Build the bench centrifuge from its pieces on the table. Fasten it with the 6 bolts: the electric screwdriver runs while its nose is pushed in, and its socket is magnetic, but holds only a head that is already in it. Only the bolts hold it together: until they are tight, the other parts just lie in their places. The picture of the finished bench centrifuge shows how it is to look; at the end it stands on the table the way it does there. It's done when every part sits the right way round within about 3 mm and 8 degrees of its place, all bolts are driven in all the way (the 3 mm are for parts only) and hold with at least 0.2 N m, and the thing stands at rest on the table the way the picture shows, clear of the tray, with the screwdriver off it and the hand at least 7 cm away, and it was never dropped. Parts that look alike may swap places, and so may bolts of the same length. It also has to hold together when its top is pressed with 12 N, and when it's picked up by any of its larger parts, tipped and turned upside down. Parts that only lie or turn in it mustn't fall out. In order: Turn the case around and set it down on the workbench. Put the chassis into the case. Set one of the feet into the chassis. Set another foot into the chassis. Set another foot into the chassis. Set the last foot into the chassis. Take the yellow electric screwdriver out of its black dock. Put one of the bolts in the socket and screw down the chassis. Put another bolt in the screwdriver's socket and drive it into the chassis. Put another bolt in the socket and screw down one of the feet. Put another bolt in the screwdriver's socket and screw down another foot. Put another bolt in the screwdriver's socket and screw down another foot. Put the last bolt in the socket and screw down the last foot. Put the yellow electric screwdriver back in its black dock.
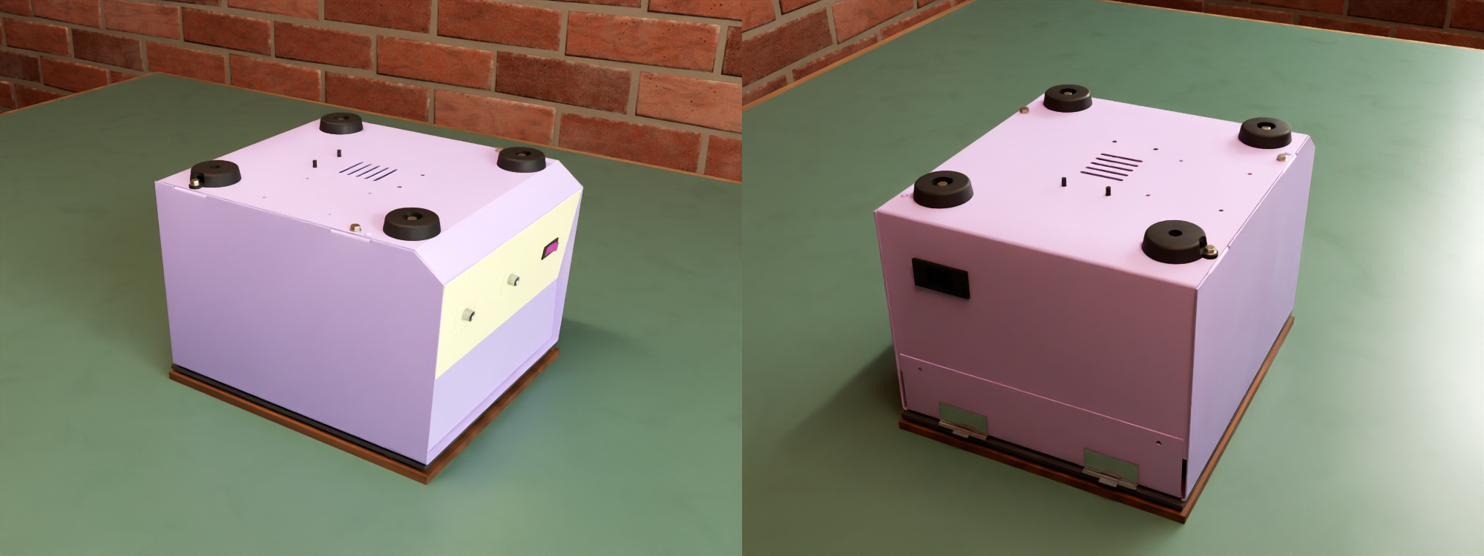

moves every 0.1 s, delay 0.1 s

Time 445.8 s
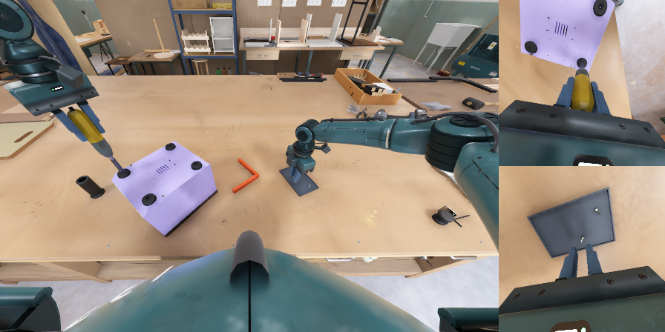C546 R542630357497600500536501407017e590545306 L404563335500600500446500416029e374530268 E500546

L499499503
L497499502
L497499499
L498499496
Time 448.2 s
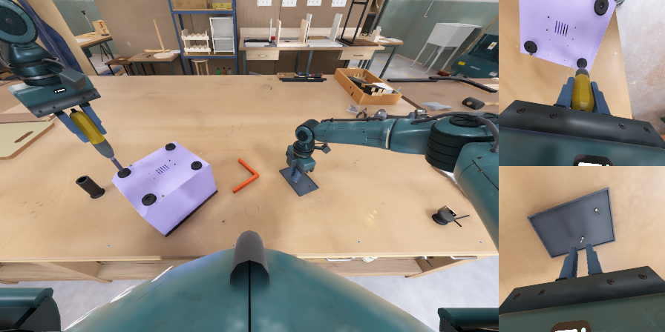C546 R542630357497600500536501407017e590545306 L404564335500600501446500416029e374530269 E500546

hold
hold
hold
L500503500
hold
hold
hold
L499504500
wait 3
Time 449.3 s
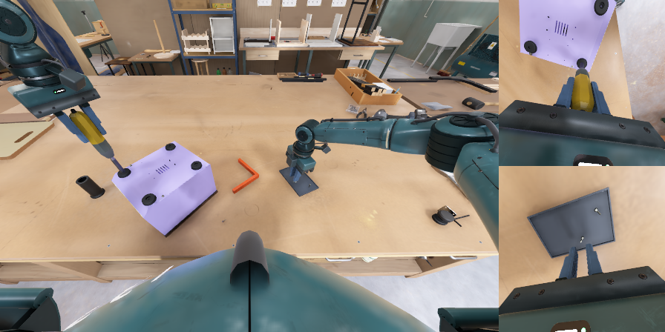C546 R542630357497600500536501407017e590545306 L404564335500600501446501416029e374530269 E500546

L500504500
hold
hold
hold
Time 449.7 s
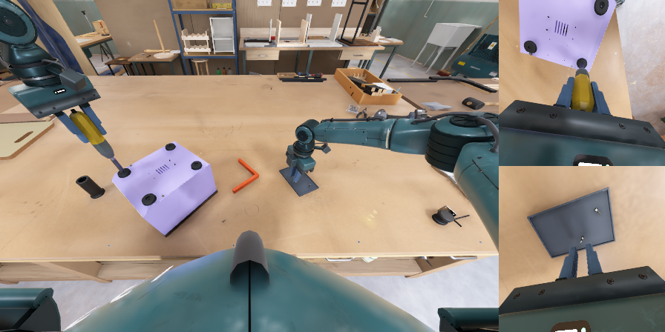C546 R542630357497600500536501407017e590545306 L404564335500600501446500416029e374530269 E500546

L500504500
hold
hold
L500504500
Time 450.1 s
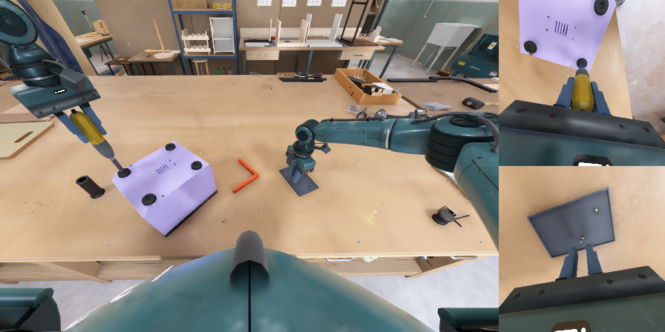C546 R542630357497600500536501407017e590545306 L404564335500600501446500416029e374530269 E500546

hold
hold
L500505500
L500506500
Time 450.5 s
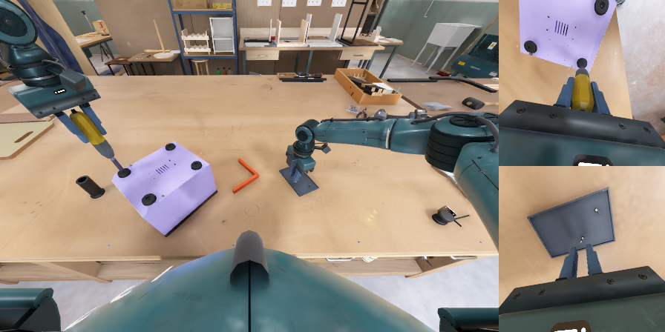C546 R542630357497600500536501407017e590545306 L404564335500600501446501416029e373530269 E500546

L500505500
L500504500
hold
hold
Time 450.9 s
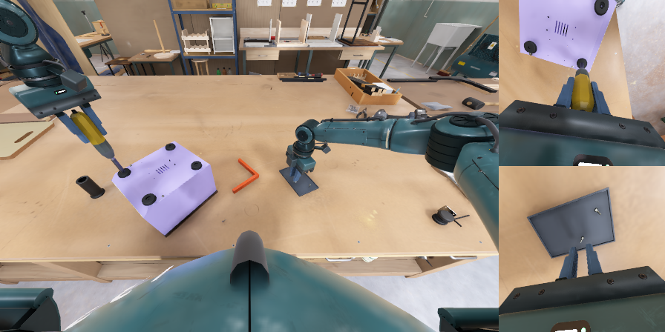C546 R542630357497600500536501407017e590545306 L404565335500600501446500416029e374530269 E500546

hold
hold
hold
hold
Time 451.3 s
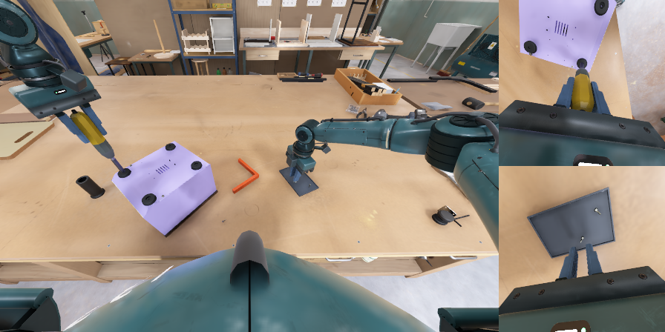C546 R542630357497600500536501407017e590545306 L404565335500600501446500416029e374530269 E500546

hold
hold
hold
L500505500
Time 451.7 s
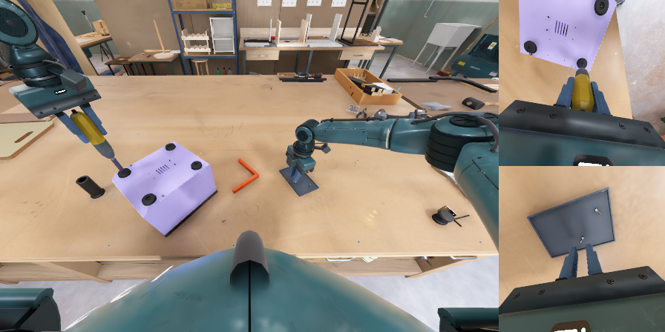C546 R542630357497600500536501407017e590545306 L404565335500600501446500416029e374530269 E500546

hold
hold
hold
hold
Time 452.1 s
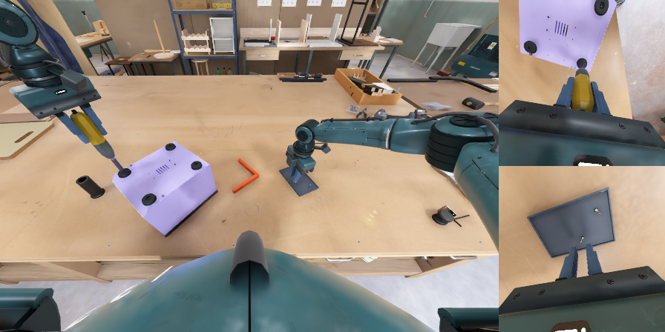C546 R542630357497600500536501407017e590545306 L404565335500600501446501416029e373530269 E500546

hold
L500505500
hold
hold
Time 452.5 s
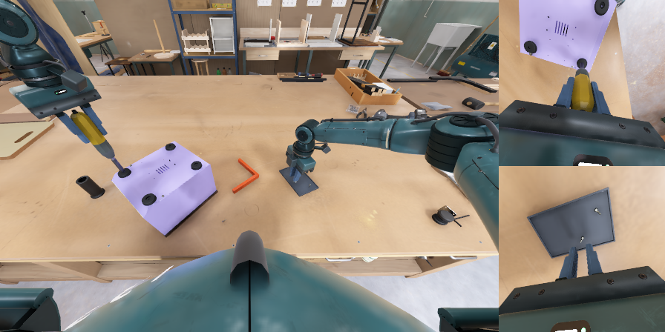C546 R542630357497600500536501407017e590545306 L404565335500600501446500416029e373530269 E500546

hold
hold
hold
hold
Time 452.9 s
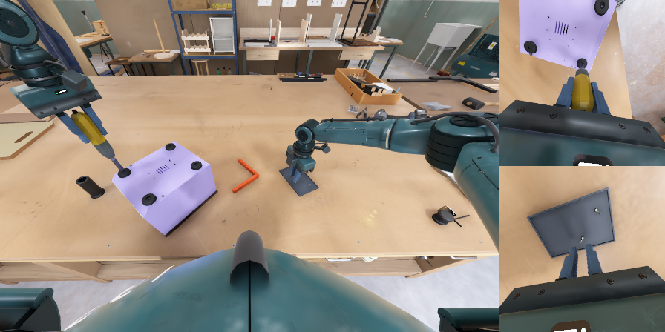C546 R542630357497600500536501407017e590545306 L404565335500600501446500416029e374530269 E500546

hold
hold
hold
hold
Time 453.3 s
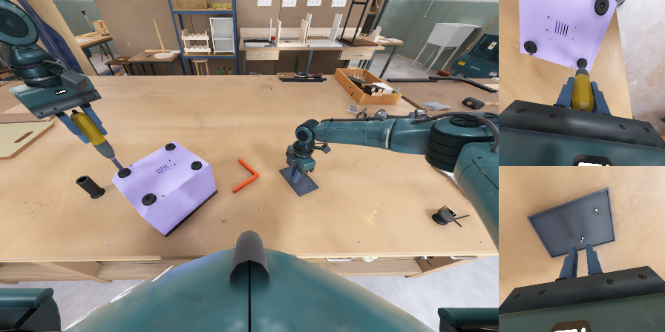C546 R542630357497600500536501407017e590545306 L404565335500600501446501416029e374530269 E500546

hold
hold
hold
hold
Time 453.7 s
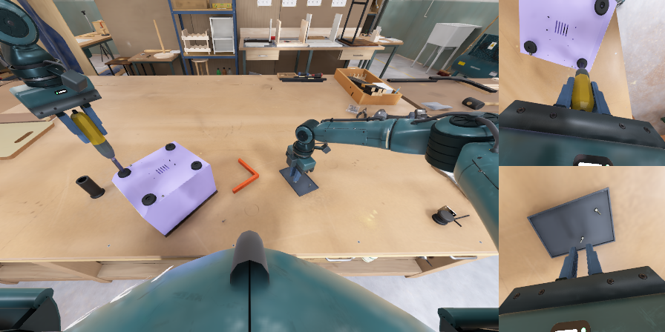C546 R542630357497600500536501407017e590545306 L404565335500600501446500416029e374530269 E500546

hold
hold
hold
hold
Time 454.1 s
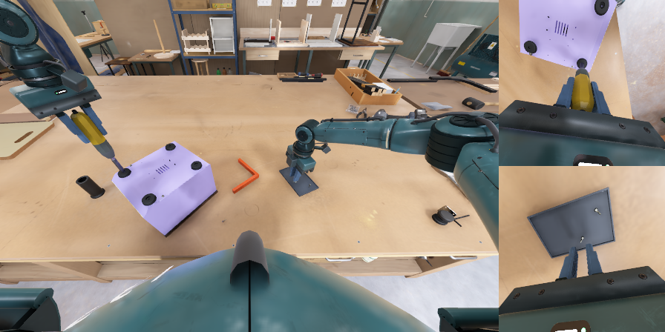C546 R542630357497600500536501407017e590545306 L404565335500600501446500416029e374530269 E500546

hold
hold
hold
hold
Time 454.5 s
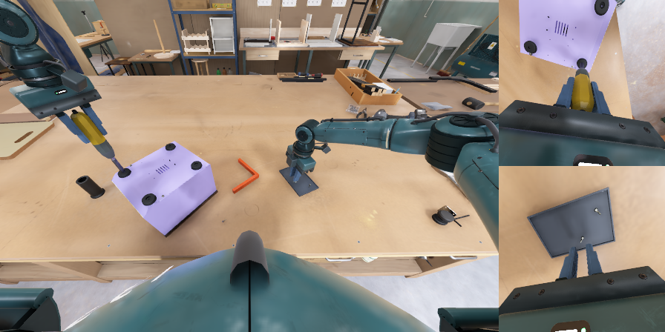C546 R542630357497600500536501407017e590545306 L404565335500600501446501416029e374530269 E500546

hold
hold
hold
hold
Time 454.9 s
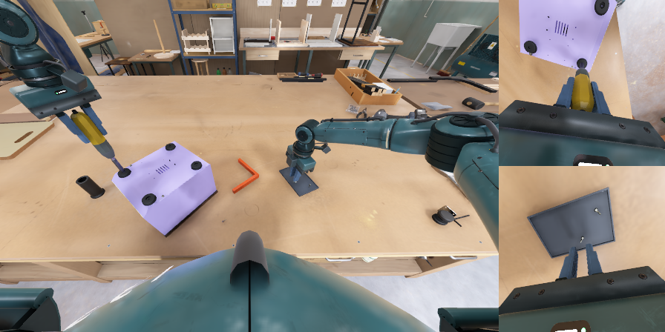C546 R542630357497600500536501407017e590545306 L404565335500600501446500416029e374530269 E500546

hold
hold
L499506500
hold
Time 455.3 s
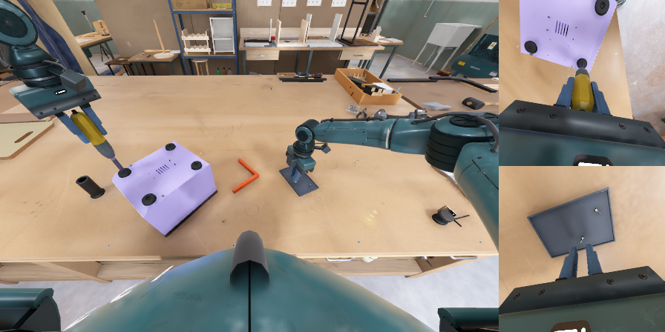C546 R542630357497600500536501407017e590545306 L404565335500600501446501416029e373530269 E500546

hold
hold
hold
hold
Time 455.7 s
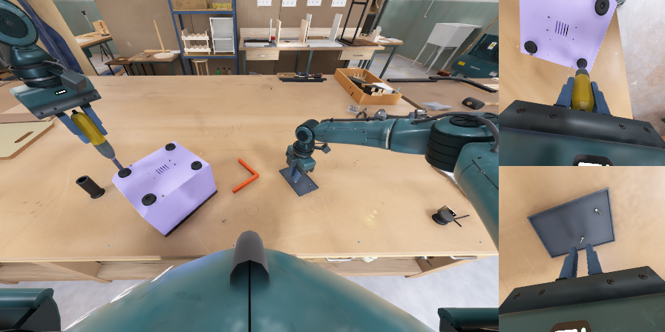C546 R542630357497600500536501407017e590545306 L404565335500600501446501416029e373531269 E500546

L500505500
hold
hold
hold
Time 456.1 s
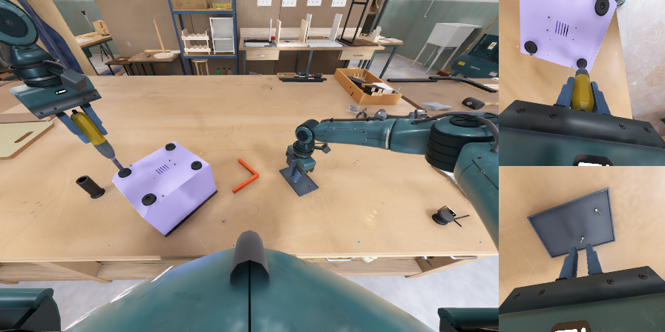C546 R542630357497600500536501407017e590545306 L404565335500600501446501416029e373530269 E500546

hold
hold
hold
hold
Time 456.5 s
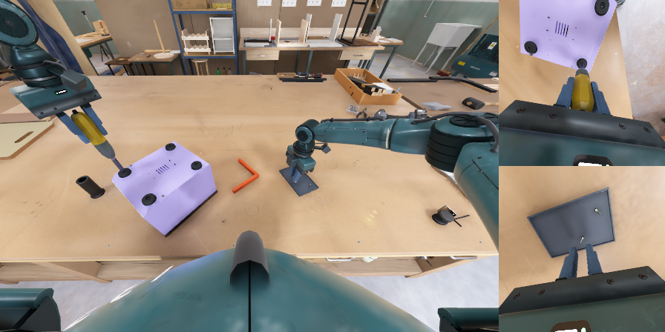C546 R542630357497600500536501407017e590545306 L404565335500600501446501416029e373530269 E500546

hold
hold
hold
hold
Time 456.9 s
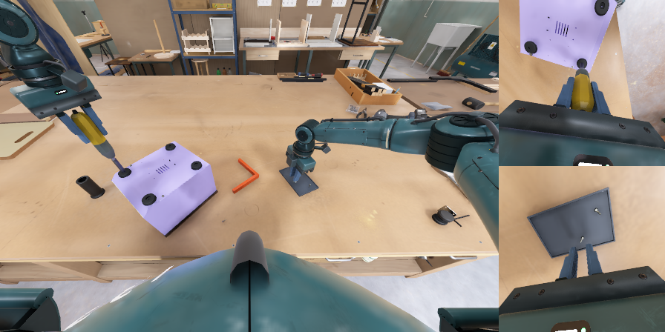C546 R542630357497600500536501407017e590545306 L404565335500600501446501416029e373530269 E500546

hold
hold
L499505500
hold
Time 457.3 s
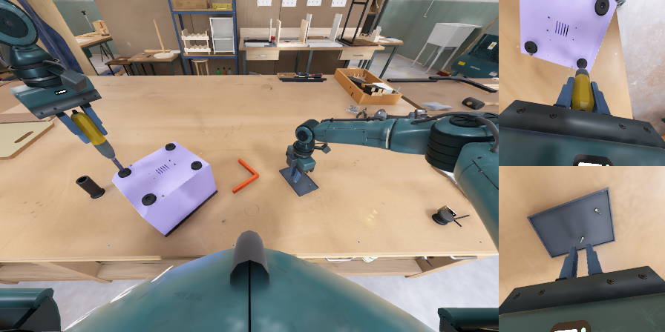C546 R542630357497600500536501407017e590545306 L404565335500600501446501416029e373530269 E500546

hold
hold
hold
hold
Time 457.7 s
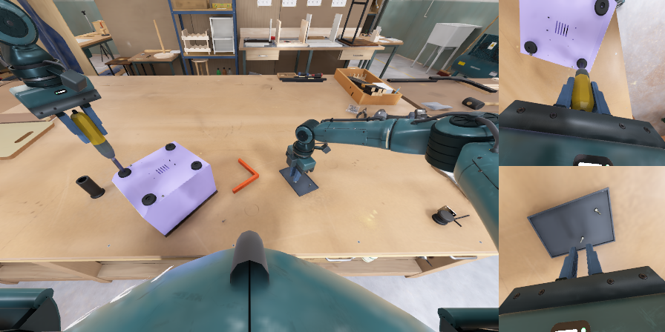C546 R542630357497600500536501407017e590545306 L404565335500600501446501416029e373530269 E500546

hold
hold
hold
hold
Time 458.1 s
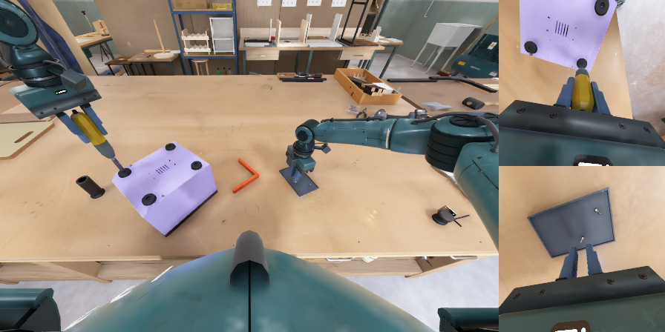C546 R542630357497600500536501407017e590545306 L404565335500600501446501416029e373530269 E500546

hold
L499503500
L499499500
L499496501
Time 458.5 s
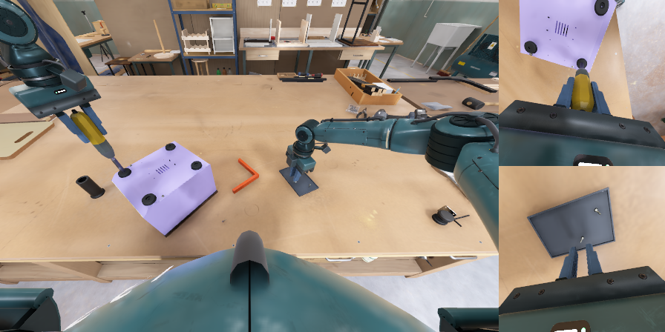C546 R542630357497600500536501407017e590545306 L404564335500600501446501416029e374530269 E500546

L499496500
L500496500
hold
hold
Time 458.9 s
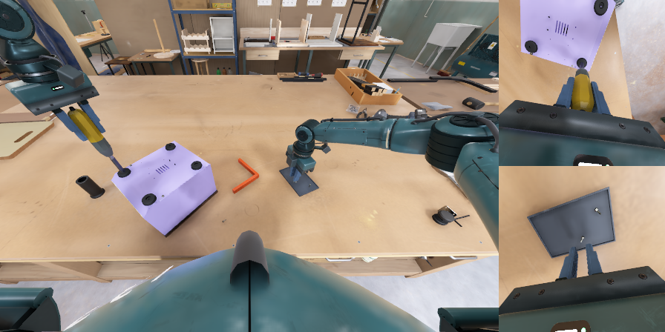C546 R542630357497600500536501407017e590545306 L404563335500600500446500416029e374530269 E500546

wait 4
L499499499
hold
L501498499
hold
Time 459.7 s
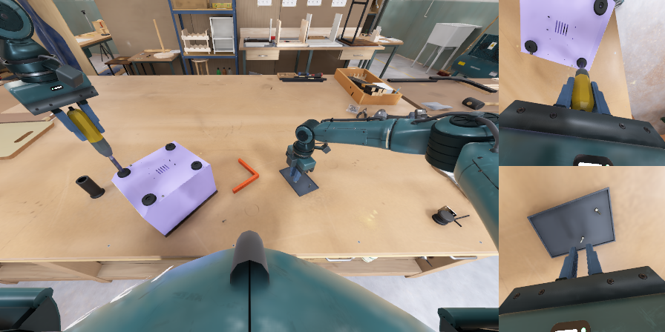C546 R542630357497600500536501407017e590545306 L403563335500600500446500416029e374530269 E500546

L502499500
L501500501
L500500502
L498499501
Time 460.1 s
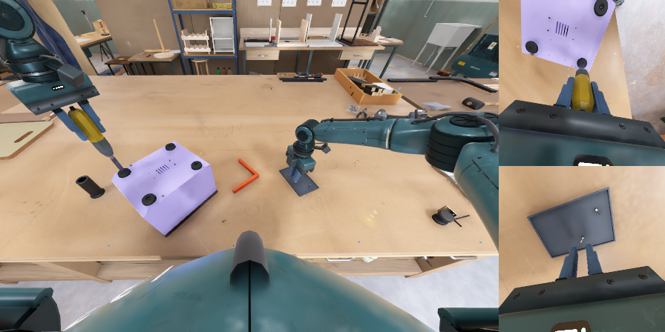C546 R542630357497600500536501407017e590545306 L404563335500600500446500416029e374530269 E500546

L498499499
L499499497
L501499497e499497497
L502499499
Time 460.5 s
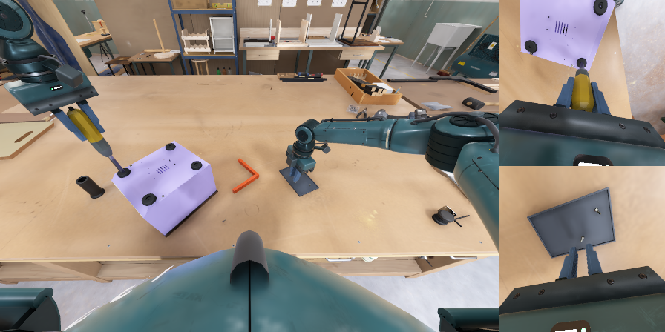C546 R542630357497600500536501407017e590545306 L403563335500600500446500416029e374530269 E500546

L503499501
L501500503
L499500503
L497499501
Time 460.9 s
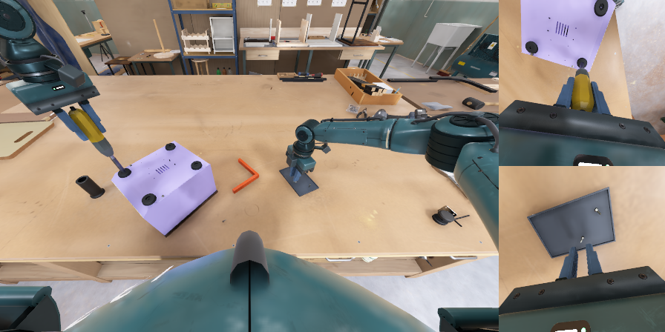C546 R542630357497600499536501407017e590545306 L404563335500600500446500416029e374529269 E500546

L497499498
L498499497
L501499496
L504499499
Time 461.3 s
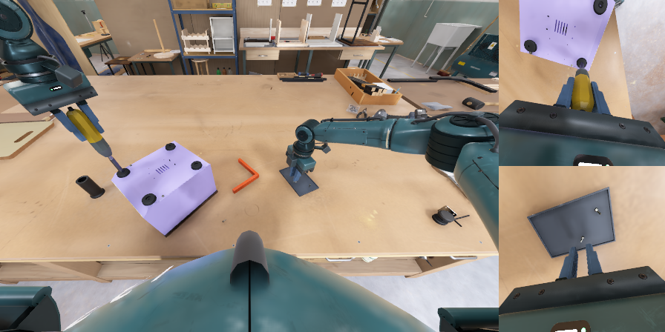C546 R542630357497600500536501407017e590545306 L403563335500600500446500416029e374529268 E500546

L505499502
L503499504
L499499504
L497499501
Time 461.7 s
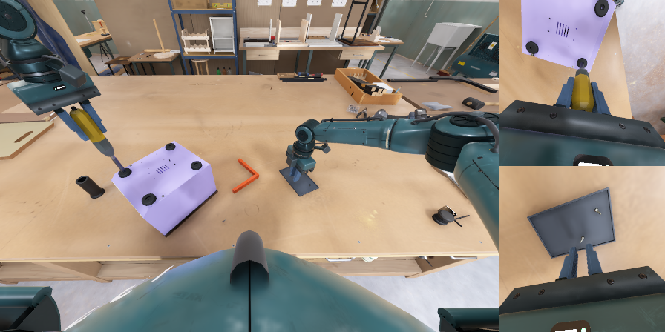C546 R542630357497600500536501407017e590545306 L404563336500600500446500416029e374529269 E500546

L499499498
L500500497
L500501498
L500502499
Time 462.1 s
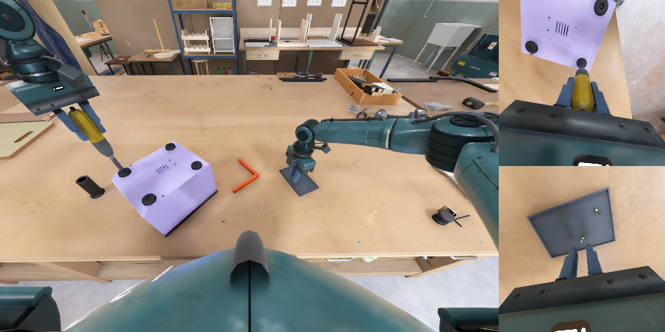C546 R542630357497600500536501407017e590545306 L404563335500600500446500416029e374529269 E500546

L500504499
hold
hold
L500503500
L499504501
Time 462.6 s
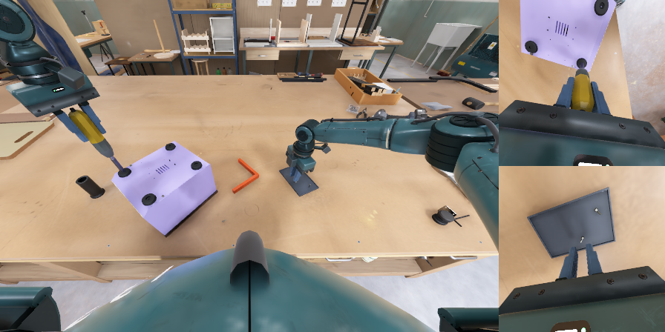C546 R542630357497600500536501407017e590545306 L404564335500600501446501416029e374530269 E500546

hold
L499503499
L500502499
L500503500
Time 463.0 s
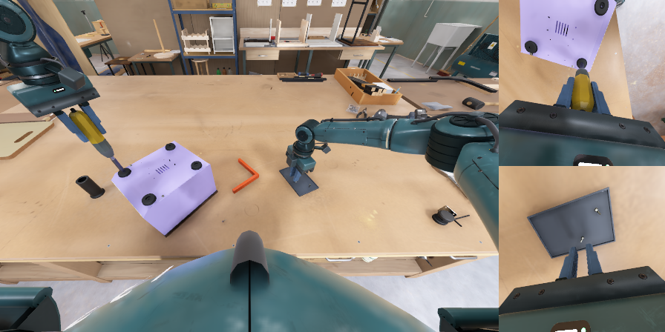C546 R542630357497600500536501407017e590545306 L404564335500600501446501416029e374530268 E500546

hold
L499503500
hold
L499503499
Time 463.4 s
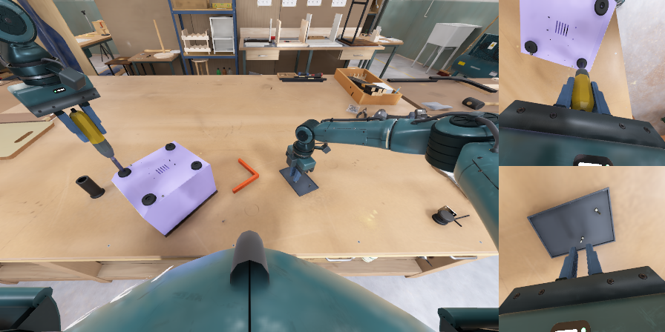C546 R542630357497600500536501407017e590545306 L404564335500600501446501416029e374530269 E500546

hold
L499503500
hold
hold
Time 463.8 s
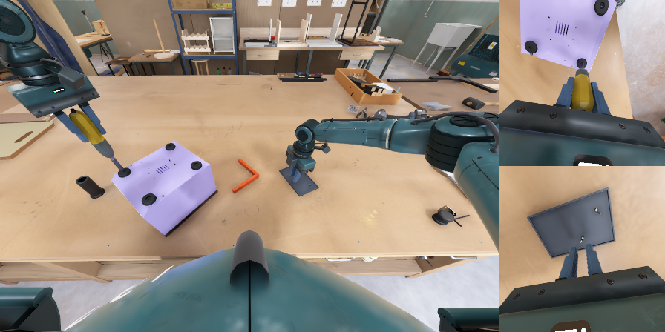C546 R542630357497600500536501407017e590545306 L404564335500600501446501416029e373530268 E500546

hold
L500504500
hold
hold
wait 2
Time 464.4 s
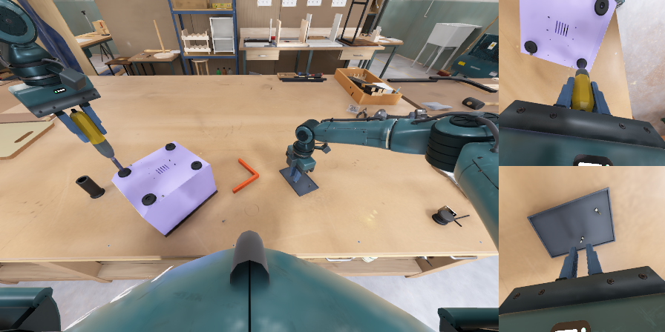C546 R542630357497600500536501407017e590545306 L404564335500600500446500416029e374530269 E500546

L499504500
hold
hold
hold
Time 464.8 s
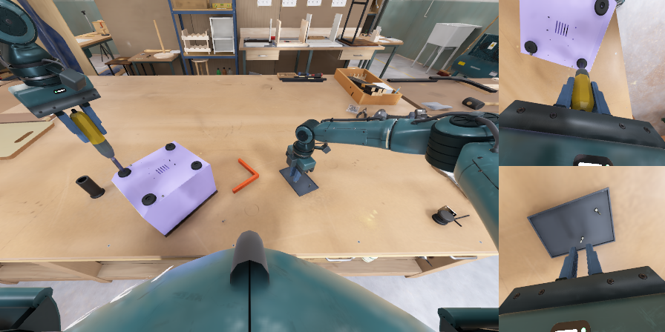C546 R542630357497600500536501407017e590545306 L404564335500600501446501416028e374530269 E500546

hold
hold
hold
hold
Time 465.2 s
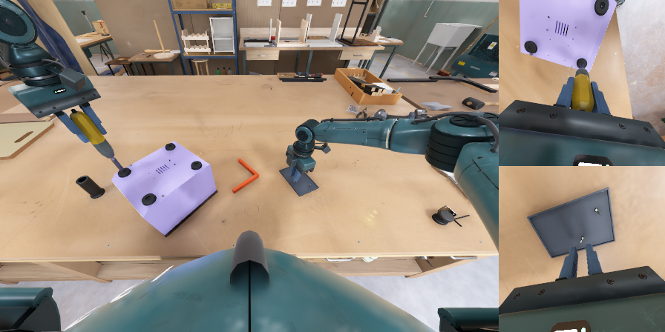C546 R542630357497600500536501407017e590545306 L404564335500600501446501416029e374530269 E500546

hold
L500505500
hold
L499504500
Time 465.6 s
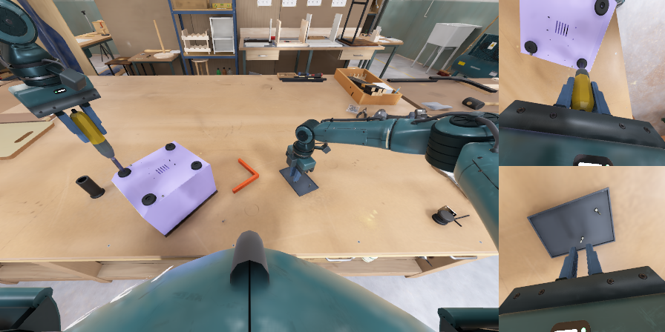C546 R542630357497600500536501407017e590545306 L404564335500600501446501416029e374530269 E500546

hold
hold
hold
L500504499
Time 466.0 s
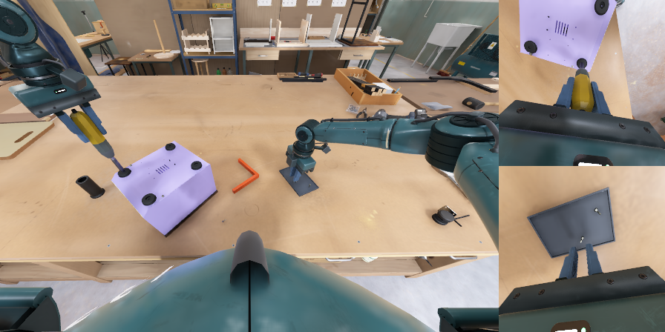C546 R542630357497600500536501407017e590545306 L404564335500600501446500416029e374530269 E500546

hold
hold
L499505500
L499506499
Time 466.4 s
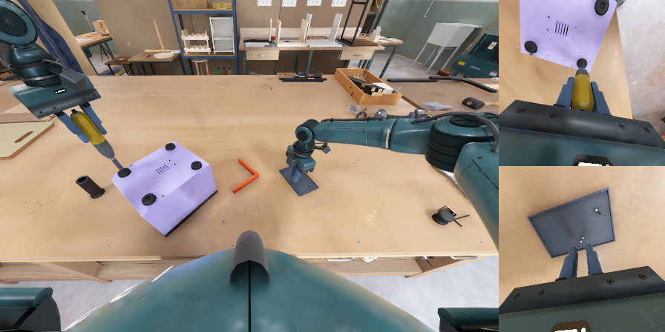C546 R542630357497600500536501407017e590545306 L404564335500600501446501416028e374530269 E500546

L499505500
L500504500
hold
hold
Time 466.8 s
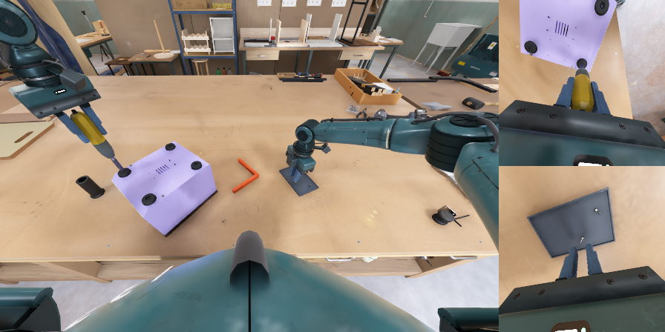C546 R542630357497600500536501407017e590545306 L404565335500600501446501416029e373530269 E500546

hold
L499504500
hold
hold
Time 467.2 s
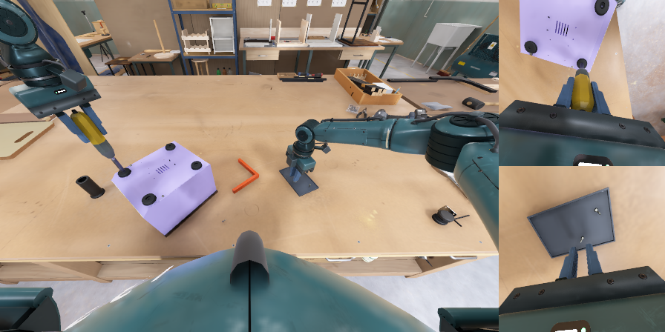C546 R542630357497600500536501407017e590545306 L404565335500600501446501416029e373530269 E500546

hold
hold
hold
hold
